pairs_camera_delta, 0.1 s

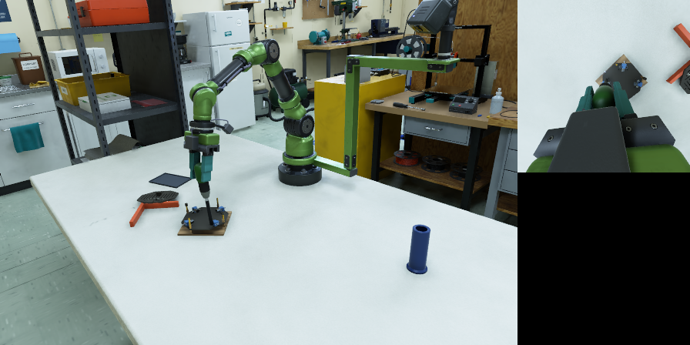R -164 9 1047, -6 98 21, -77 -18 61, 36. Camera 590, -6 -92 -38

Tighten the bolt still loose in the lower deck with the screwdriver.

position x=-6 y=+2 z=-2 rotation rx=+1.3 ry=+0.8 rz=-2.2 grip=-36
